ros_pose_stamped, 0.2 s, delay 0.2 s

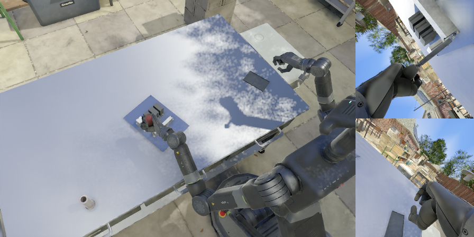R 518 -291 256, 41 10 -91, 88 23 42, 5, tips 17 32 106, 18 62 108, 6 44 74, -10 41 66, -21 39 60. L 607 488 164, 50 85 -15, -85 51 8, 0, tips 35 -63 103, 20 -36 69, 5 -35 69, -9 -31 65, -22 -30 62. Base. Camera 28 654 1244, 41 -28 -87, -50 -86 4
right_pose: {position: {x: 0.5177, y: -0.2909, z: 0.2559}, orientation: {x: 0.596, y: 0.774, z: 0.170, w: 0.133}}
right_gripper: {position: 0.0054}
right_thumb: {thumb_x: 0.0174, thumb_y: 0.0323, thumb_z: 0.1065}
right_index: {index_x: 0.0178, index_y: 0.0619, index_z: 0.1080}
right_middle: {middle_x: 0.0065, middle_y: 0.0437, middle_z: 0.0738}
right_ring: {ring_x: -0.0098, ring_y: 0.0406, ring_z: 0.0657}
right_little: {little_x: -0.0215, little_y: 0.0388, little_z: 0.0598}
left_pose: {position: {x: 0.6072, y: 0.4883, z: 0.1642}, orientation: {x: -0.349, y: 0.673, z: 0.348, w: 0.551}}
left_gripper: {position: 0.0000}
left_thumb: {thumb_x: 0.0350, thumb_y: -0.0631, thumb_z: 0.1030}
left_index: {index_x: 0.0198, index_y: -0.0363, index_z: 0.0692}
left_middle: {middle_x: 0.0054, middle_y: -0.0349, middle_z: 0.0689}
left_ring: {ring_x: -0.0092, ring_y: -0.0310, ring_z: 0.0646}
left_little: {little_x: -0.0215, little_y: -0.0300, little_z: 0.0623}
base: {forward: 0.0000, left: 0.0000, turn_left: 0.000}

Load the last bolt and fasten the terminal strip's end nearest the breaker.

right_pose: {position: {x: 0.5177, y: -0.2910, z: 0.2558}, orientation: {x: 0.596, y: 0.774, z: 0.170, w: 0.133}}
right_gripper: {position: 0.0050}
right_thumb: {thumb_x: 0.0173, thumb_y: 0.0323, thumb_z: 0.1065}
right_index: {index_x: 0.0175, index_y: 0.0617, index_z: 0.1078}
right_middle: {middle_x: 0.0065, middle_y: 0.0438, middle_z: 0.0738}
right_ring: {ring_x: -0.0099, ring_y: 0.0410, ring_z: 0.0655}
right_little: {little_x: -0.0209, little_y: 0.0396, little_z: 0.0593}
left_pose: {position: {x: 0.6088, y: 0.4841, z: 0.1601}, orientation: {x: -0.350, y: 0.675, z: 0.347, w: 0.550}}
left_thumb: {thumb_x: 0.0340, thumb_y: -0.0653, thumb_z: 0.1022}
left_index: {index_x: 0.0200, index_y: -0.0433, index_z: 0.0562}
left_middle: {middle_x: 0.0052, middle_y: -0.0459, middle_z: 0.0590}
left_ring: {ring_x: -0.0109, ring_y: -0.0410, ring_z: 0.0556}
left_little: {little_x: -0.0221, little_y: -0.0408, little_z: 0.0471}
base: {forward: 0.0000, left: -0.0001, turn_left: 0.000}
